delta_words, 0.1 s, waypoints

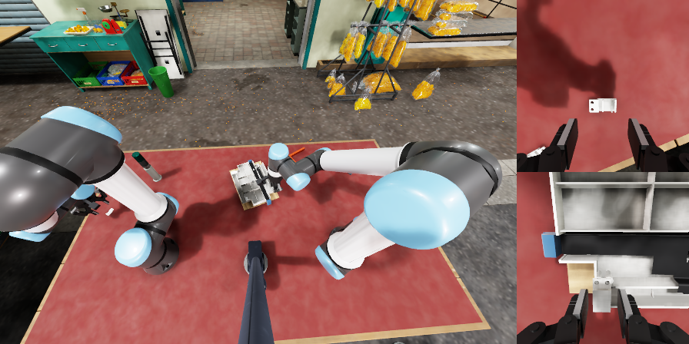R 82 790 441, 1 100 0, -37 1 93, 29. L -764 780 325, 0 100 2, -44 1 -90, 50. Camera 852, 0 83 56, 100 0 0

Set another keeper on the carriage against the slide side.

R right 2 down 2 tipaway 1 close 6 L up 1 tipaway 0
